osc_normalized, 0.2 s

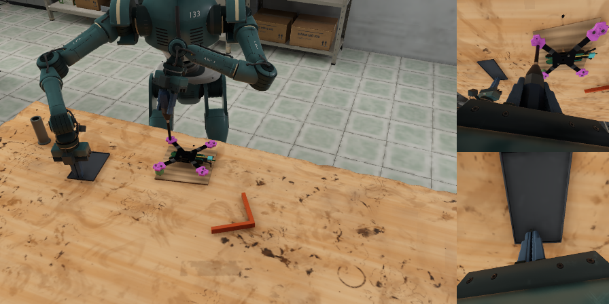R 536 -344 15, 0 1 -100, 0 100 1, 2. L 413 -42 194, 36 -26 -90, 58 81 0, 34. Base. Camera 1518 139 905, -77 3 -63, 3 100 0

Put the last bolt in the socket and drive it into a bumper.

[0.000, 0.000, 0.000, 0.000, 0.000, 0.000, 1.00, -0.005, 0.000, -0.028, 0.000, 0.000, 0.000, 1.00, 0.000, 0.000, 0.000]
